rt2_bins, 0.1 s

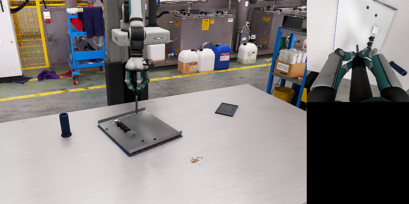R 559 -146 189, 18 -9 -98, -45 -89 0, 21, tips 0 -20 146, 18 -9 145, 14 12 145, -6 17 144, -17 -1 144. Base. Camera 1704 -528 650, -85 35 -40, 38 93 0

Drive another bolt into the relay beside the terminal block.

0 131 110 126 130 133 116 219 128 128 128 128 128 128 128 128 128 128 128 128 128 128 128 128 128 128
